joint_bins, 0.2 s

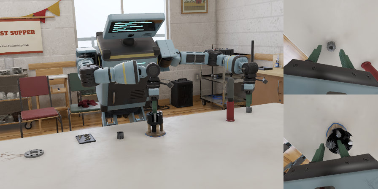R joints 115 10 -85 85 -96 93 5, 513 9 868, 0 1 -100, 94 -34 -1, 42. L joints 70 86 -47 82 -92 82 -140, 419 639 815, 0 0 -100, 71 -71 1, 58. Torso joints 358. Base. Camera 1865 -479 1247, -94 29 -20, 31 95 -5

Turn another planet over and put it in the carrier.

128 128 128 128 128 128 128 108 125 126 126 126 127 123 128 135 128 128 128 128
